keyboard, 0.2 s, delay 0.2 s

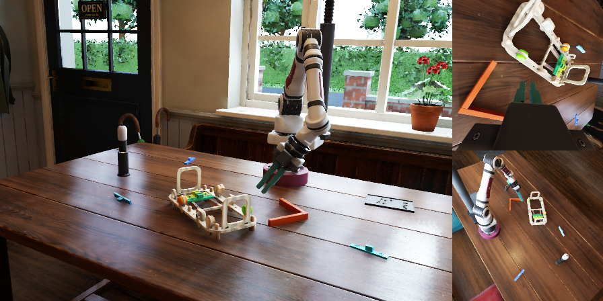R 119 380 1084, -55 82 13, -70 -54 47, 9. Camera 471, 1 24 97, 100 -3 0

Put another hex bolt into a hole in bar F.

> d12 f1 s3 i3 q8 j1
